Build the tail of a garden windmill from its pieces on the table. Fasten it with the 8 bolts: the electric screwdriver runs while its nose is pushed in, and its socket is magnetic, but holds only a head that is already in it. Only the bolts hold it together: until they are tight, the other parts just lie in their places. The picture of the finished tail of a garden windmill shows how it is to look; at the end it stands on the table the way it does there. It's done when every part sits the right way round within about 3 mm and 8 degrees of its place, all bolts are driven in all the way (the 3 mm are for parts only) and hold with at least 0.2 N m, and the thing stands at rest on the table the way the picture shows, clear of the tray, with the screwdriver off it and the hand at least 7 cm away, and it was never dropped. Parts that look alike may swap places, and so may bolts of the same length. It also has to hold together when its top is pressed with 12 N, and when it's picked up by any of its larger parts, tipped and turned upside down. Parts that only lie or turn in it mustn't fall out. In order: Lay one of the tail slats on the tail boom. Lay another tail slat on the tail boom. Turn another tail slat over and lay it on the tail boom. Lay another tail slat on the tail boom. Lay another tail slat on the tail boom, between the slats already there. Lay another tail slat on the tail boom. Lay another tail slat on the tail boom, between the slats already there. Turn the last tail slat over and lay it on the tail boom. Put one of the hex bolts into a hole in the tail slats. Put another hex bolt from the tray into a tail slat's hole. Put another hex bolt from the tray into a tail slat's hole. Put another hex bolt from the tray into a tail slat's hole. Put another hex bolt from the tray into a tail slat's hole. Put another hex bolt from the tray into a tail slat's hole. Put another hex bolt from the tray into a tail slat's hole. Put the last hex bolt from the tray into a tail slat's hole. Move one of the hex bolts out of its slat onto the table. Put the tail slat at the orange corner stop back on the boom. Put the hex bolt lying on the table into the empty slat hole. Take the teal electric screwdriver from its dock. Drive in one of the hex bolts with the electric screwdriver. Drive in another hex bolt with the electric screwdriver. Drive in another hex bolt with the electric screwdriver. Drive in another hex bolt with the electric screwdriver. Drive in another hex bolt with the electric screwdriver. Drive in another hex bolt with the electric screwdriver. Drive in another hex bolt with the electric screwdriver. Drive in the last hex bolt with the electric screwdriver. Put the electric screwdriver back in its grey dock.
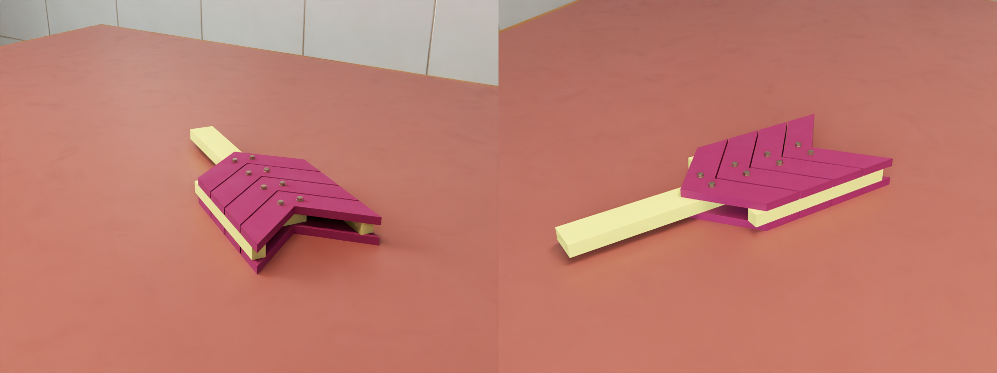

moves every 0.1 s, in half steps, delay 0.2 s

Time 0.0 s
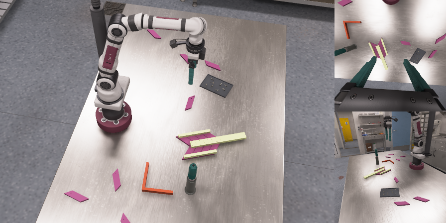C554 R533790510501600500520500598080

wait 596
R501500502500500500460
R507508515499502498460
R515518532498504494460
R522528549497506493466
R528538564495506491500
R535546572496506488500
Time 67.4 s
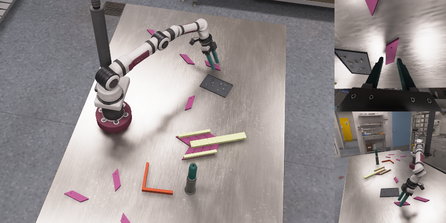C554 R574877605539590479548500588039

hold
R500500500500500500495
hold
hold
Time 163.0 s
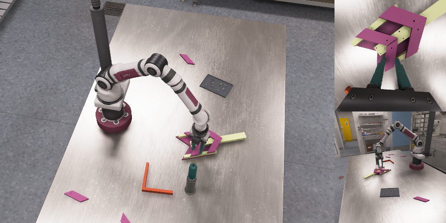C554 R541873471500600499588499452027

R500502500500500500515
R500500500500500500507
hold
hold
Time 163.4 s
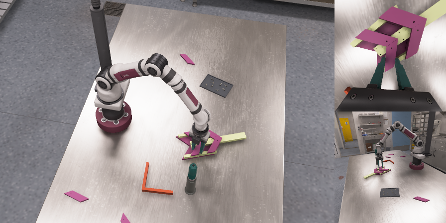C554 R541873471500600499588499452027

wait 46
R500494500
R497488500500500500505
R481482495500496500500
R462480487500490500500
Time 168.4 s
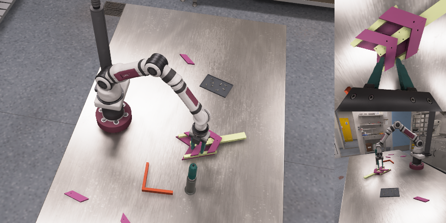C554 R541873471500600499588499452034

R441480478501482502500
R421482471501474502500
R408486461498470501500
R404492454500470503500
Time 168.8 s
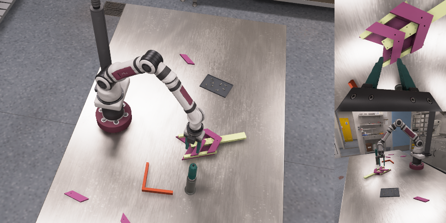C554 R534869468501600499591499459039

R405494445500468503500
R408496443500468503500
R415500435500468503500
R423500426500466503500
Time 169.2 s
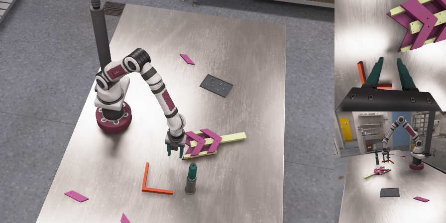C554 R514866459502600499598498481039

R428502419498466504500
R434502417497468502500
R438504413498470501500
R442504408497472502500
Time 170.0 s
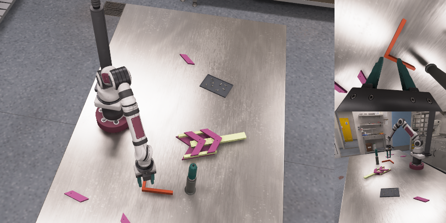C554 R485867424501600500596499527039

R462514408497474502500
R463516412497476502500
R468514418497480500500
R473512427497482500500
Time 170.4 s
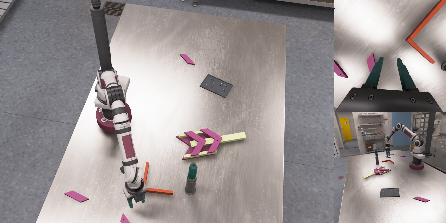C554 R476869404501600501589499546039

R481512444497484500500
R486510460497490500500
R493506478496494501500
R498502491
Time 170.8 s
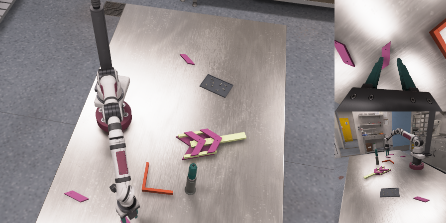C554 R470872389501600501582498558039

hold
hold
hold
hold
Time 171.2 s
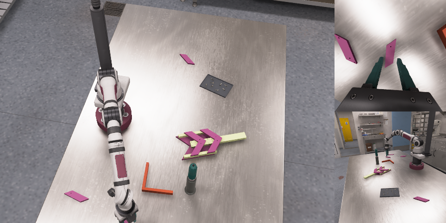C554 R469872387500600500580500560039

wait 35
R499504498
R499514496
R499522493500502500500
R499522496
R500518500
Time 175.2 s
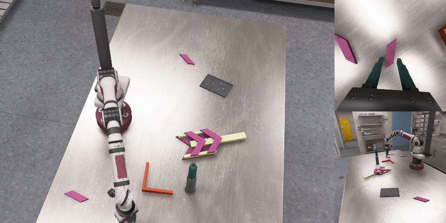C554 R469874386500600500580500560039

R500512500500500500500
R500506500
hold
R502500499
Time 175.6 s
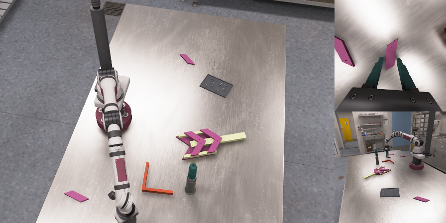C554 R469878386500600500580500559039

R502500499500500500495
hold
hold
hold
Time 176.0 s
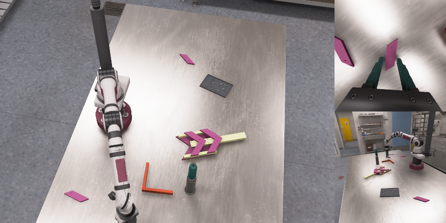C554 R469878386500600500580500559039

R500500500500500500495
hold
R500500500500500500495
hold
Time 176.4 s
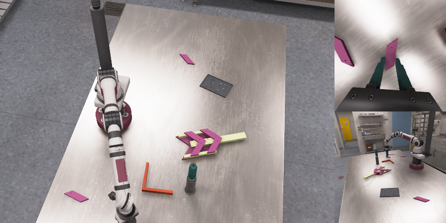C554 R469878386500600500580500559029

R499500498500500500495
hold
R500500500500500500495
hold
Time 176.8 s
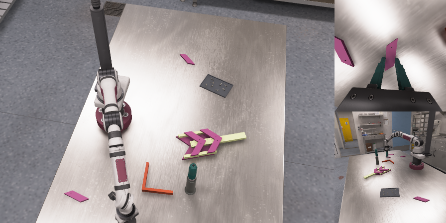C554 R469878386500600500580500559027

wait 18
R500498500
R502488506500502500500
R506476513500504500500
R511464530500506500500
R515454547502510499500
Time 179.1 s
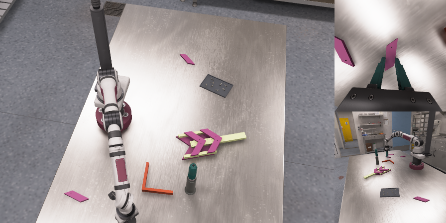C554 R469877386500600500581500559027

R519444562503514500500
R525438572503518500500
R528438580503520500500
R531440583503520500500
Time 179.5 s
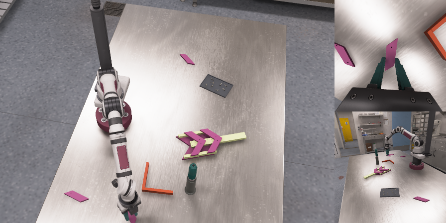C554 R473866397501600499586500551027

R536442587506522501500
R540444588506522501500
R544450590503522500500
R547456591503524500500
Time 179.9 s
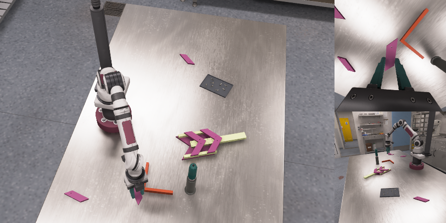C554 R479854412500600498592500539027

R548464589504526499500
R552470587504528499500
R561480582502528499500
R569490580502528499500
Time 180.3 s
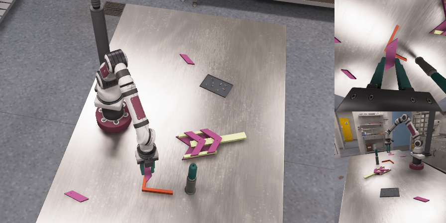C554 R489844431500600498598500522027

R575502578503530498500
R579512573503532498500
R585524565503530498500
R589530557503528498500
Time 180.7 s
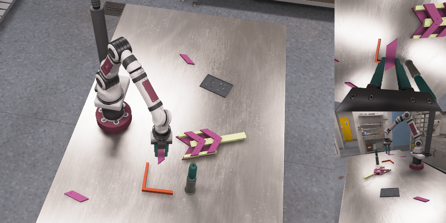C554 R503842449500600498600500500027

R590536551502528499500
R590542546500528497504
R588550540502526496500
R587556532502524496500
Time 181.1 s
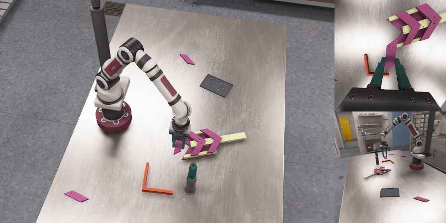C554 R521848461499600499598501478027

R584560528500522497500
R580560523499520496500
R567552516499518496500
R550542511500514497500
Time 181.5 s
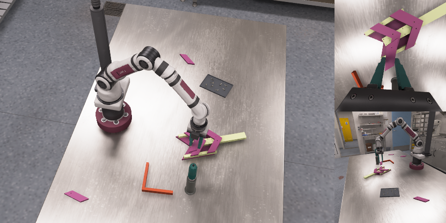C554 R540860468498600500592501461027

R528526506
R511510501
hold
hold
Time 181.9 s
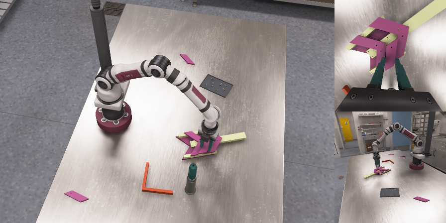C554 R550869471499600499588500452027

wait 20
R499502506
R497506510499500498500
R499508508
R499510506
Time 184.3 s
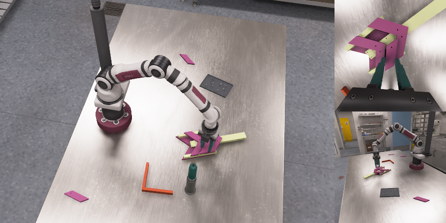C554 R551869471500600499588500452027

R498510501
hold
R500502500
R500502500
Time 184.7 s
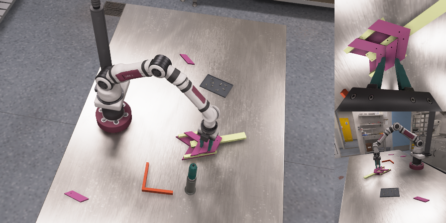C554 R550871473501600499588499452027

hold
R500500500498500501514
R500500500498500501508
hold
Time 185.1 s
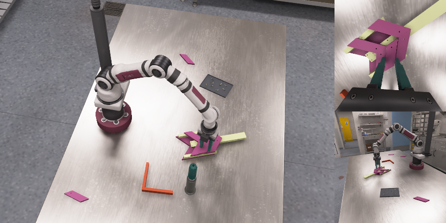C554 R550872473501600499588499452027

hold
hold
hold
hold
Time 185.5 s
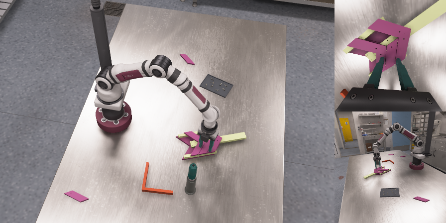C554 R550872473500600498588499452035

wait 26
R501500502
R502498506502500499500
R503498507
R505496509
R506496508
R506496508
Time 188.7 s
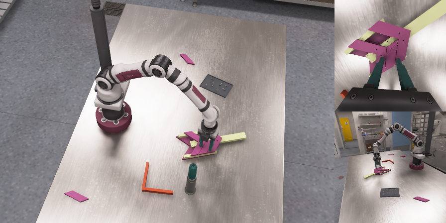C554 R551871474501600499588499452035

R505498506501500502500
hold
R500500500
R500500500500500500495
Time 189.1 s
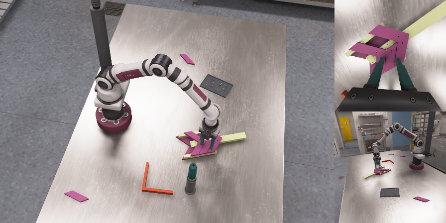C554 R552871475500600499588500452035

hold
R500500500
hold
R500500500500500500495
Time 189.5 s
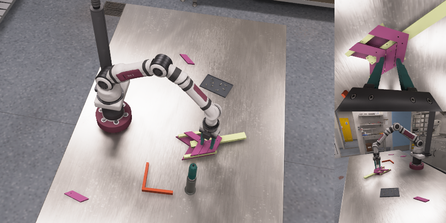C554 R552871475500600499588500452030

hold
R500500500500500500495
hold
R500500500500500500495
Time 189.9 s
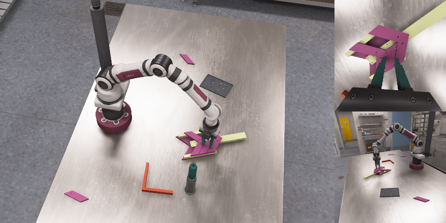C554 R552871475500600499588500452020

hold
R500500500500500500497
R500502500
R500504500
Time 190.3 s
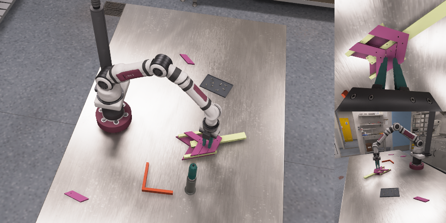C554 R552871475500600499588500452012

R500506500
R500506500
R500504500
hold
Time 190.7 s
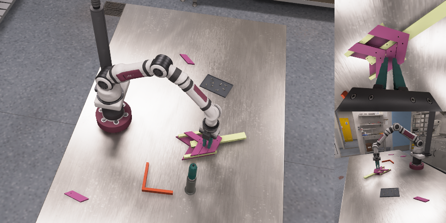C554 R552872475500600499588500452012

hold
R500498500
R500494500
R500492500500500500523
R500494500
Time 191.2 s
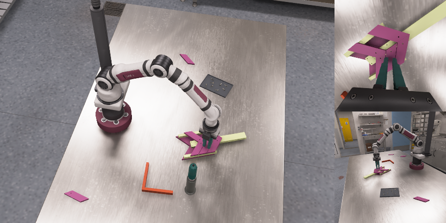C554 R552872475500600499588500452012

hold
R500498500
hold
hold
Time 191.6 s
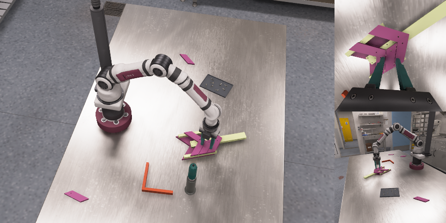C554 R552871475500600499588500452035

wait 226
R500498503
R496490511500498500500
R494482525500492500504
R493478546500488500500
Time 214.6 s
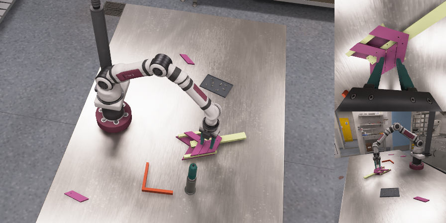C554 R552870476500600499588500452035

R493480565500484500500
R491488582500478500500
R491494594501476502500
R489494601501478502500
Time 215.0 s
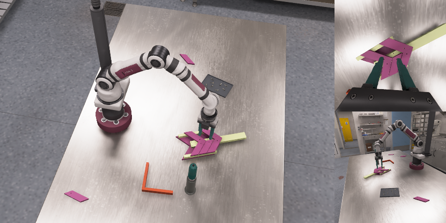C554 R550866490501600498593499464039

R487492602503478500500
R486494604503480500500
R487498605503480500500
R490500606501480502500
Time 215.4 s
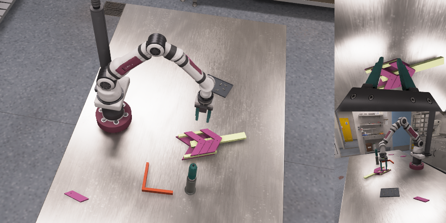C554 R548864509501600499597499477039

R490500606501482502500
R487500602503482500500
R487502602503480500500
R489502601504482502500
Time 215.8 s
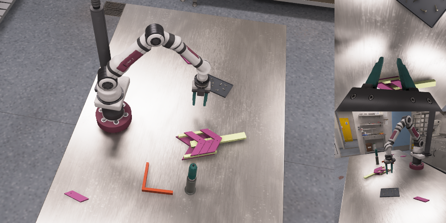C554 R546864532501600498600499491039

R489504601504482502500
R489506601503482500500
R487506600503482500500
R488506597503482500500
